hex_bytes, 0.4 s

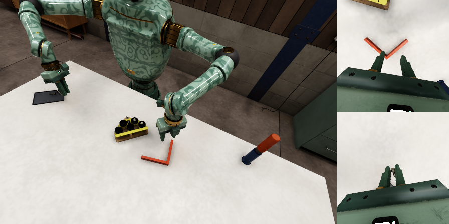R -438 599 585, 22 95 -24, -15 -21 -97, 14. L 81 579 357, 0 100 0, 92 0 39, 43. Base. Camera 711, 11 75 65, 99 -14 0

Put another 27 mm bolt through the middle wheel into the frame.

C8C9038BC7A5B288FFFFF8008008008008008009C1800800800
